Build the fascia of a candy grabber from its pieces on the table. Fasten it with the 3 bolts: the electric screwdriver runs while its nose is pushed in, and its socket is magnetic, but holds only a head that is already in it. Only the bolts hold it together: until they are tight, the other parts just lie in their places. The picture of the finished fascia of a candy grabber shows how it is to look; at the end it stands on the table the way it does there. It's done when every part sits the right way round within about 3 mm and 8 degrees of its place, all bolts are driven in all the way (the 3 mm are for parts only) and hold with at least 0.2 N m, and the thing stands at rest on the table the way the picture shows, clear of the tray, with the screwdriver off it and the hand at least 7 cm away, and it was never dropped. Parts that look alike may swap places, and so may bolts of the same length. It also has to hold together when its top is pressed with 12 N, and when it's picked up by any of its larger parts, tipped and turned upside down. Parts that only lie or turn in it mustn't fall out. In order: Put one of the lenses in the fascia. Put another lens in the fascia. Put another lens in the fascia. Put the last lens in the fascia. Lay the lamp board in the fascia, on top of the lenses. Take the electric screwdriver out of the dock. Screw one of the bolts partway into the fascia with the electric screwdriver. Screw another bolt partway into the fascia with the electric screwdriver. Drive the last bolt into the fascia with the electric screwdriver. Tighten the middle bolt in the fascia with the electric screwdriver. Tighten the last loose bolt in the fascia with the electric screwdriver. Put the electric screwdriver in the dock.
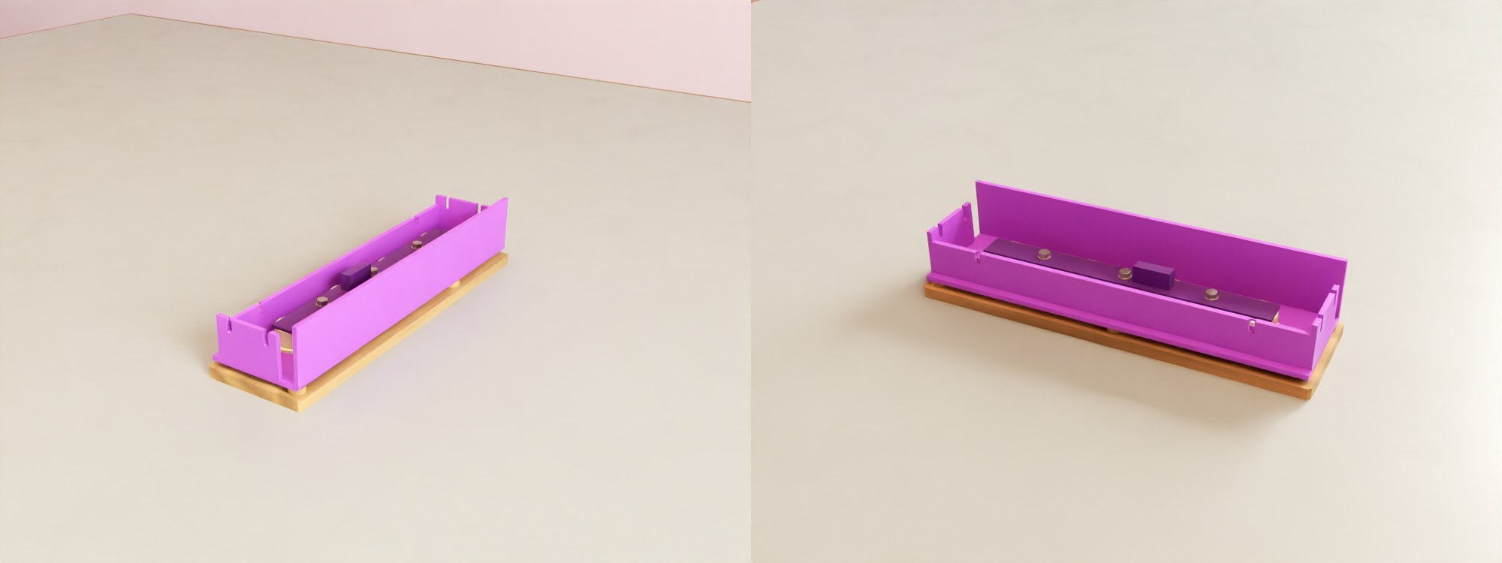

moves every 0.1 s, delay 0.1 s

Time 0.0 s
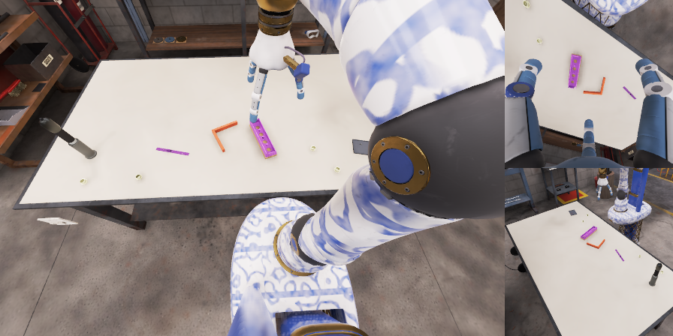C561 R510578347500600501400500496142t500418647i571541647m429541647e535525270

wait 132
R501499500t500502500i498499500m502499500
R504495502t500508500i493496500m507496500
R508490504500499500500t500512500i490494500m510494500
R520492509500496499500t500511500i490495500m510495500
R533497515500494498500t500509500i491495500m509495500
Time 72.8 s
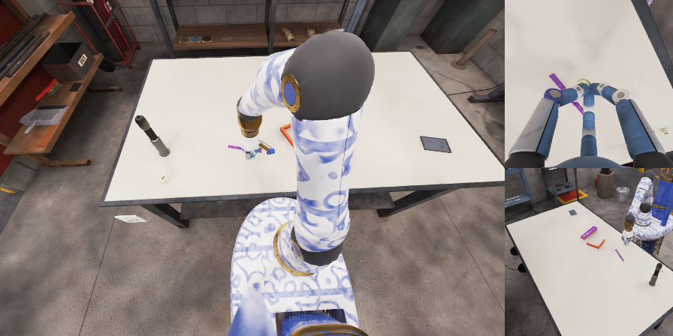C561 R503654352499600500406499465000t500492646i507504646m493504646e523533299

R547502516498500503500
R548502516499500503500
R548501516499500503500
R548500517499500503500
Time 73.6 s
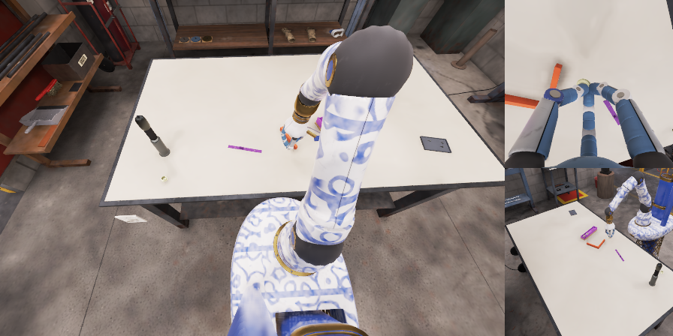C561 R540655365489599496407488465000t500492646i507504647m493504646e538537309

R547499516499500503500
R547499516499500503500
R546499516499500503500
R546499516500500503500
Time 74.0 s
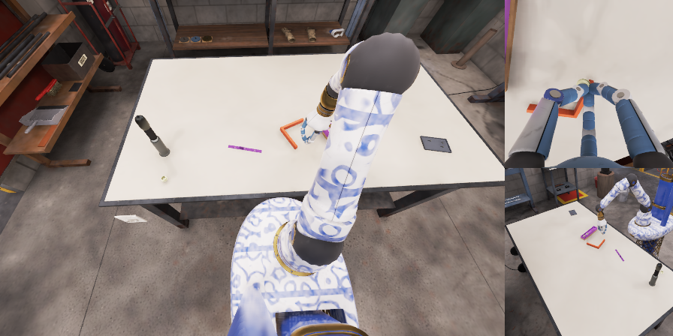C561 R561654372484599494408483465000t500492646i507504647m493504646e548542316

R546499515500501503500
R547500515499501503500
R547501515499500502500
R544501514499500502500
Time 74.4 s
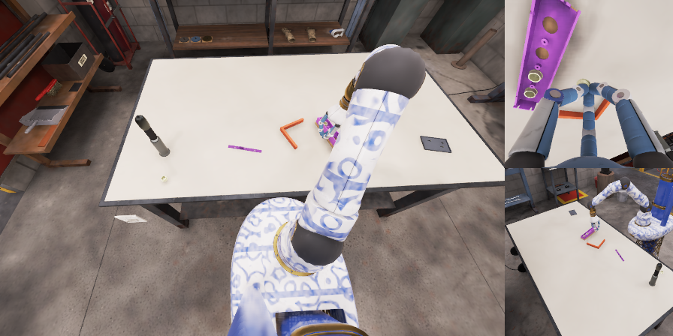C561 R580654378479598493409478466000t500492646i507504647m493504646e559551323

R534503511500500502500e518523513
R522506508m504496497
R510505504
hold
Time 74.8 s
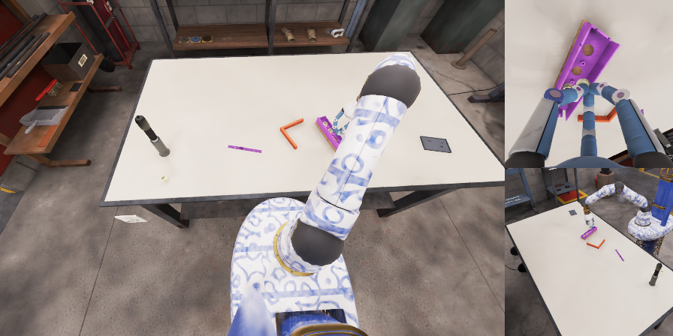C561 R595655383476597491409475466000t500492646i507504647m493504646e567561328

R500500500
Ri496495497
hold
hold
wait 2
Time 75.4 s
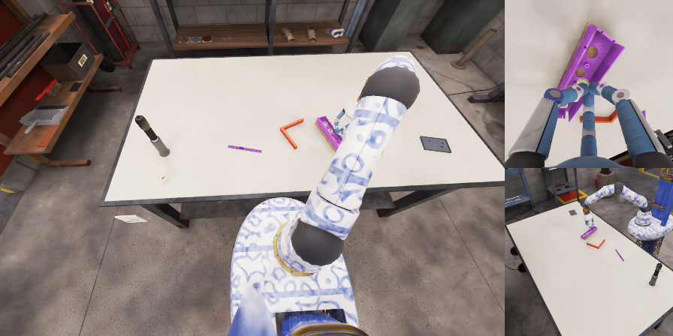C561 R596656383477597492409475466000t500492646i507504647m493504646e568561328

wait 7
Rm503496498
R499506499500500499500
R498513499501500498500
R498516499501500497500
R498515499501500497500
